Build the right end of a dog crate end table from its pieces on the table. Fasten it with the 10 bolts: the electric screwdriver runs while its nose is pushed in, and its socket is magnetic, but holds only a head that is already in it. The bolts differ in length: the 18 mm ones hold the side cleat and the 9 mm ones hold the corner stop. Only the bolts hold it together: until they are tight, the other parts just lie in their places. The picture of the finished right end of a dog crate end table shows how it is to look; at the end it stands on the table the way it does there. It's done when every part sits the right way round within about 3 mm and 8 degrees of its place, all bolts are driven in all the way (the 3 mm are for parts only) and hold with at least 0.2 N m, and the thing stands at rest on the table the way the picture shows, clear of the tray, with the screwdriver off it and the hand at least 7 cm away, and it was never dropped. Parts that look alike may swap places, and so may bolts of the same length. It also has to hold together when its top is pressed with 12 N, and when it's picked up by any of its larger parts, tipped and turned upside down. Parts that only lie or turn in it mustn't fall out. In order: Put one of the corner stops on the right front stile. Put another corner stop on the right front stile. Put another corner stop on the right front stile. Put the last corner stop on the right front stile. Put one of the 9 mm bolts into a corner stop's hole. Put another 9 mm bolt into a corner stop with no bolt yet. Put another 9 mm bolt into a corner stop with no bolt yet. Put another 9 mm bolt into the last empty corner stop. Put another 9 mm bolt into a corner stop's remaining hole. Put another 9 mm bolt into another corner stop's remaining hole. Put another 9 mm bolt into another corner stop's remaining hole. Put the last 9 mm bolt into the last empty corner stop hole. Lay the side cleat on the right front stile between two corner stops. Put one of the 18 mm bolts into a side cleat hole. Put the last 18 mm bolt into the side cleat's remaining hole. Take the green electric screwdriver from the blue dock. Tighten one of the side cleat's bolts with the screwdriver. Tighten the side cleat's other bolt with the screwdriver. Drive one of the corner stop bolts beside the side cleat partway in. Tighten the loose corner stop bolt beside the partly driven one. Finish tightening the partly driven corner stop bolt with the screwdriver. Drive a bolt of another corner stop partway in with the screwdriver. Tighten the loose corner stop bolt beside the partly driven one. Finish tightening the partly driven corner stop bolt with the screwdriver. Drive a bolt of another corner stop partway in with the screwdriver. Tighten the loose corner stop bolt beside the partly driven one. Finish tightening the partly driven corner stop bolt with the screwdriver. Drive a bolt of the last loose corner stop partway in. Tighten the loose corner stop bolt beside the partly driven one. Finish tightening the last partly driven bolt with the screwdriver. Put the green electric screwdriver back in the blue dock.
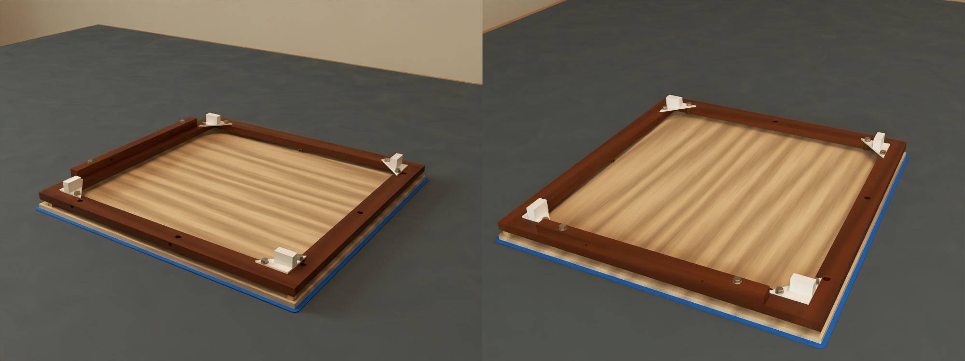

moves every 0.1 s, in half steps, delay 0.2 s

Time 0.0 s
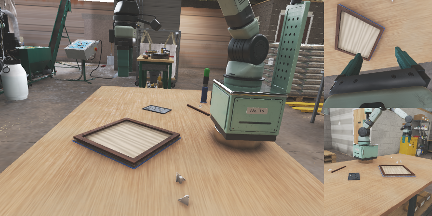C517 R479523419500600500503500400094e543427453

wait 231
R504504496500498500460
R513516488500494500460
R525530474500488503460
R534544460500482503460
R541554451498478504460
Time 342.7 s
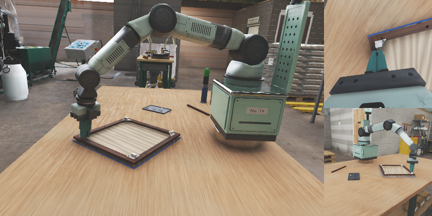C517 R436588445489599508561500579005e503481464

hold
hold
hold
hold
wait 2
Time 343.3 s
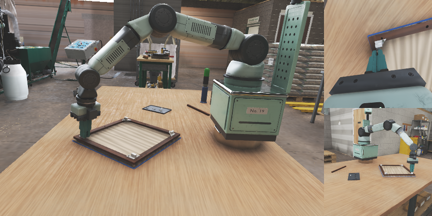C517 R436588445489599508561500579005e503481464

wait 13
R499504501
R499500501
R499496501
R501494501
R503494500
hold
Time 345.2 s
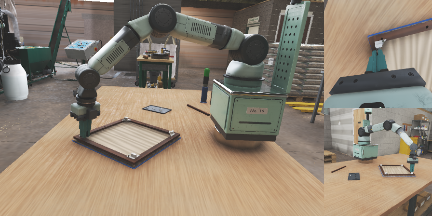C517 R436588445489599508561500580005e503480464

hold
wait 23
R500502500
R500506500
R500508500
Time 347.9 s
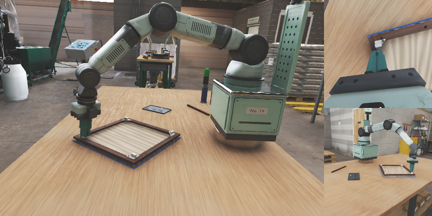C517 R436587445489599508561500580005e503480464

R500506500
R500504500
R499504501
hold
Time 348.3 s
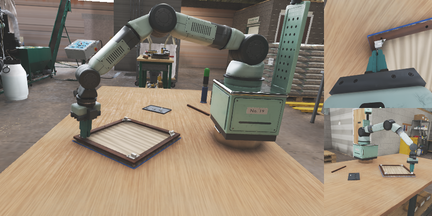C517 R436588445489599508561500579005e503480464

hold
hold
hold
hold
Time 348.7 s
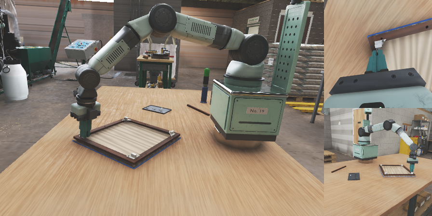C517 R436588445489599508561500580005e503481464

hold
hold
hold
hold
hold
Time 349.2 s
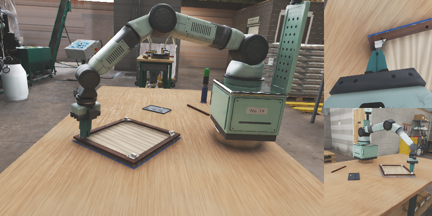C517 R436588445489599508561500580005e503480464

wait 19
R499498501
R499490501
R500476500
R501468499
R500478497
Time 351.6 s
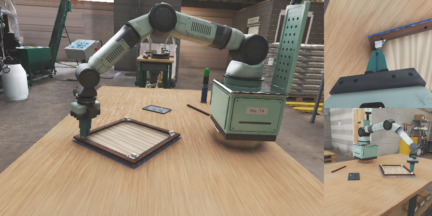C517 R436587446489599508561500580005e503480464

hold
R501500499
hold
hold
hold
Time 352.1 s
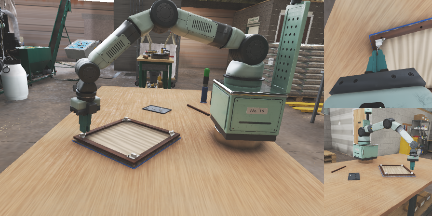C517 R436583445489599508561500580005e504477465

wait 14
R500504500
R501518501
R501530501
R501526501
R499514501
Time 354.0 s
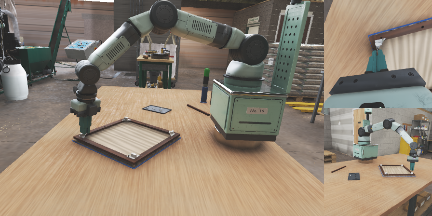C517 R436585445489599508561500580005e504478465

R499508501
R499504501
R499506501
R497506503
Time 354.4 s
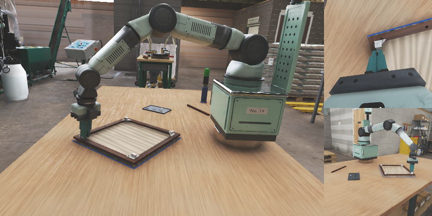C517 R436588446489599508561500580005e503480464

hold
R497506503
hold
hold
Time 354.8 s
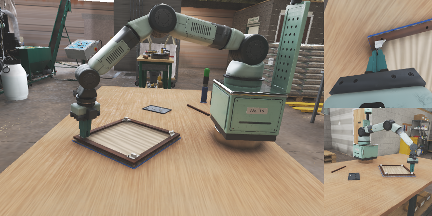C517 R436588446489599508561501580005e503481464

hold
hold
hold
hold
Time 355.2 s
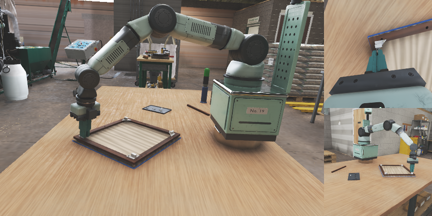C517 R436588446489599508561500580005e503481464

hold
hold
hold
hold
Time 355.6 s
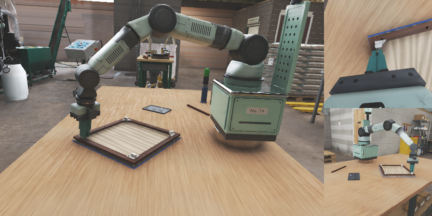C517 R436588446489599508561500580005e503481464

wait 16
R499502501
R499498501
R499494499
R500490497
hold
